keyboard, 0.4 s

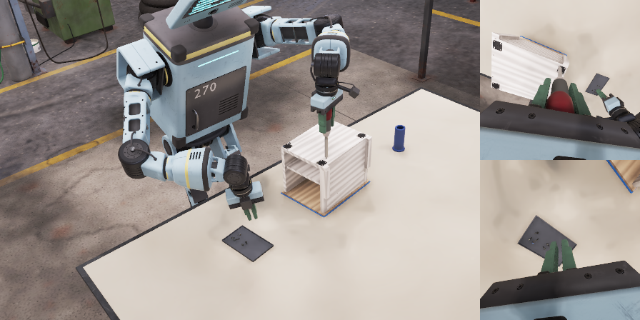R -74 1170 1355, 16 98 13, 98 -17 7, 9. L 182 926 1469, -1 100 1, -63 0 -78, 36. Base. Camera 1272, -6 57 82, 100 10 0

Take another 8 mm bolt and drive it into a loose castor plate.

R> a17 f53 s41 k8 q16 j7 x1 L> a1 f3 x10
